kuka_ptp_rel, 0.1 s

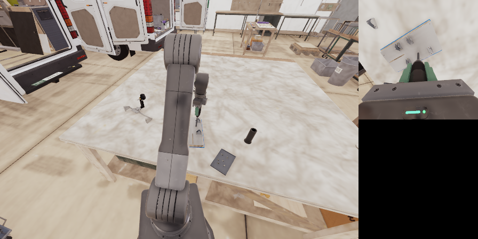R joints 17 45 74 1 61 107, 578 -222 164, 0 1 -100, 83 -56 0, 32. Torso joints 449. Base. Camera -86 -12 736, 73 -10 -68, -13 -99 0

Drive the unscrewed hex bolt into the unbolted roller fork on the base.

PTP_REL {A1 -0.08, A2 -0.01, A3 0.02, A4 -0.03, A5 0.11, A6 -5.21}
GRIP(0.0)
